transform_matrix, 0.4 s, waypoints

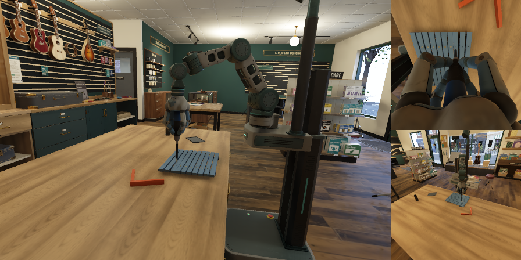R 504 328 193, 0 0 -100, 68 -73 0, 25, tips 0 -23 155, 22 0 156, 0 21 155, -22 0 156. Base. Camera 289 1224 398, 14 -97 -21, -99 -15 4
matrix: 0.732 0.681 0.002 0.504 0.681 -0.732 -0.002 0.328 0.000 0.003 -1.000 0.193; gripper: 0.025; thumb: 0.000 -0.023 0.155; index: 0.022 0.000 0.156; middle: 0.000 0.021 0.155; ring: -0.022 0.000 0.156
base: 0.000 0.000 0.000

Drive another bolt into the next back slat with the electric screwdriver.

matrix: 0.726 0.688 0.004 0.505 0.688 -0.726 0.006 0.330 0.007 -0.002 -1.000 0.191; gripper: 0.010; thumb: 0.001 -0.009 0.149; index: -0.006 0.002 0.139; middle: 0.005 -0.003 0.141; ring: 0.004 0.003 0.141
